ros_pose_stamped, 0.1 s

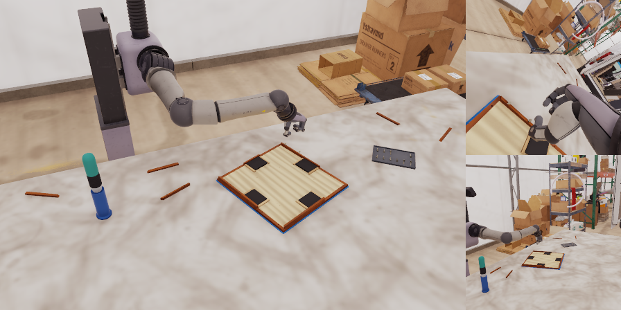R 468 -462 95, 0 1 -100, 96 26 0, 13, tips 14 22 89, 14 58 90, 5 37 58, -8 34 52. Base. Camera -140 -1492 914, 27 74 -61, 94 -35 0
pose: {position: {x: 0.4684, y: -0.4617, z: 0.0950}, orientation: {x: -0.606, y: -0.795, z: -0.003, w: 0.002}}
gripper: {position: 0.0126}
thumb: {thumb_x: 0.0138, thumb_y: 0.0221, thumb_z: 0.0893}
index: {index_x: 0.0144, index_y: 0.0575, index_z: 0.0900}
middle: {middle_x: 0.0053, middle_y: 0.0371, middle_z: 0.0581}
ring: {ring_x: -0.0081, ring_y: 0.0337, ring_z: 0.0515}
base: {forward: 0.0000, left: 0.0000, turn_left: 0.000}

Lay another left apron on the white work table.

pose: {position: {x: 0.4678, y: -0.4617, z: 0.0954}, orientation: {x: -0.606, y: -0.795, z: -0.003, w: 0.003}}
gripper: {position: 0.0101}
thumb: {thumb_x: 0.0138, thumb_y: 0.0240, thumb_z: 0.0894}
index: {index_x: 0.0141, index_y: 0.0563, index_z: 0.0901}
middle: {middle_x: 0.0053, middle_y: 0.0371, middle_z: 0.0556}
ring: {ring_x: -0.0081, ring_y: 0.0342, ring_z: 0.0496}
base: {forward: 0.0138, left: 0.0000, turn_left: 0.000}
